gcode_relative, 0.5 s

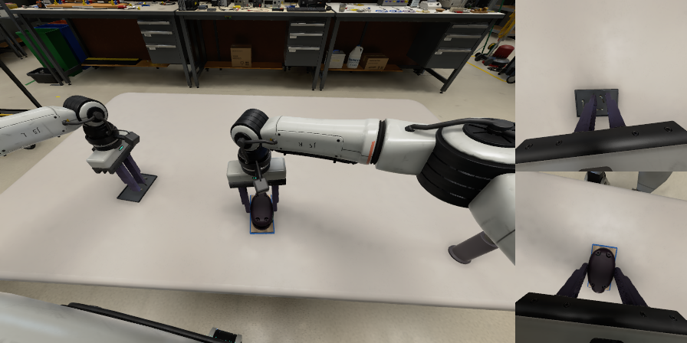R 445 68 57, 1 -8 -100, -21 97 -9, 64. L 459 477 37, -1 0 -100, -99 -15 1, 22. Base. Head 12 47. Camera 148 16 528, 67 14 -73, 20 -98 0

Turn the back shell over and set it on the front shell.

T1 G91 G1 X0.4 Y-0.2 Z-6.3 A0.0 B-0.1 C0.2 S54.1
